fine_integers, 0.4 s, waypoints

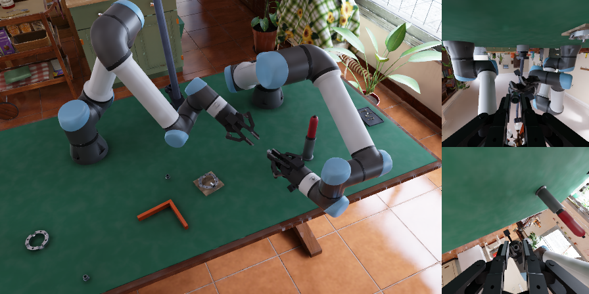R 406 161 910, 68 51 -53, -22 83 50, 22. L 516 201 898, -97 -26 0, 26 -97 0, 16. Camera 1264 -281 1825, -66 25 -71, 38 92 -4
40567,16142,90996,-19,22287,7334,2222,51580,20066,89844,20840,2683,-20816,1565

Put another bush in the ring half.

43865,17187,90852,-55,22158,7325,2222,51491,19960,89809,19669,-765,-18821,907
